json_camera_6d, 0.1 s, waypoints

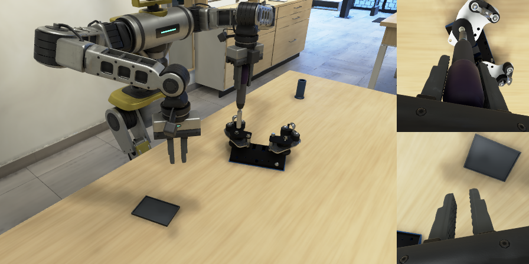R -52 65 784, 0 86 51, -99 9 -13, 18. L 139 -153 969, 0 86 51, 80 -31 52, 35. Base. Camera 638, 0 -86 -51
{"right": {"position": [-0.052, 0.065, 0.784], "rotation": [0.159, 0.504, -0.849, -0.987, 0.086, -0.134], "gripper": 0.018}, "left": {"position": [0.139, -0.153, 0.969], "rotation": [-0.599, -0.413, 0.686, 0.801, -0.306, 0.515], "gripper": 0.035}, "base": [0.000, 0.000, 0.000]}

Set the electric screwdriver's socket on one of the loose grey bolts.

{"right": {"position": [-0.052, 0.066, 0.784], "rotation": [0.166, 0.493, -0.854, -0.986, 0.090, -0.140], "gripper": 0.018}, "left": {"position": [0.181, -0.155, 0.958], "rotation": [-0.650, -0.392, 0.652, 0.760, -0.332, 0.558], "gripper": 0.025}, "base": [0.001, 0.000, 0.000]}
